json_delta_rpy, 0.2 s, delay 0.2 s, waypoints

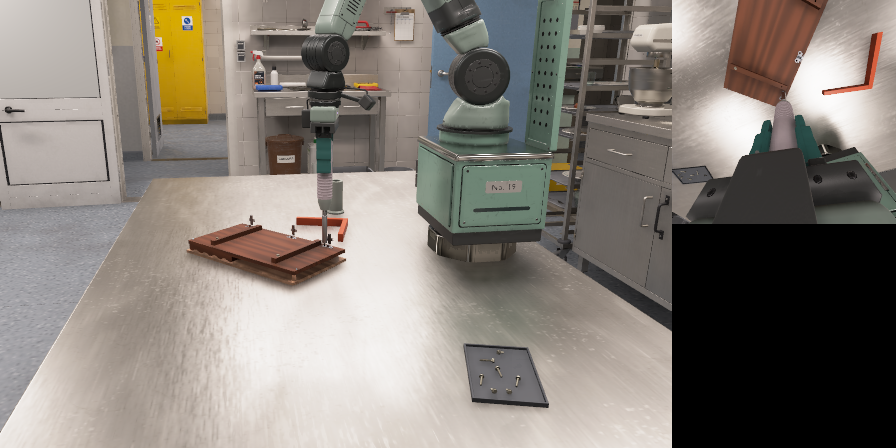R 339 15 204, 1 0 -100, -24 -97 0, 32. Camera 513 1210 443, -16 -94 -29, -99 16 0

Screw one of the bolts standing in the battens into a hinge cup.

{"arm": {"position": {"x": 1.0, "y": 0.9, "z": -0.5}, "rotation": {"roll": 0.3, "pitch": 0.3, "yaw": -0.6}, "grip": 0.00}}
